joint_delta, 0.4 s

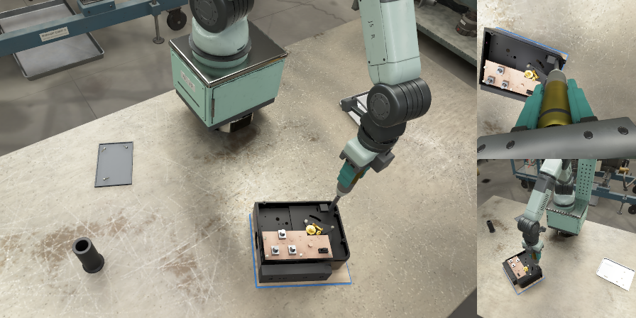R joints -17 36 -19 104 17 45 -11, 475 -5 220, -3 2 -100, 1 100 2, 34. Camera 662 -489 829, -46 40 -80, 57 82 8

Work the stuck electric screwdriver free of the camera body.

R492475499539497458499490
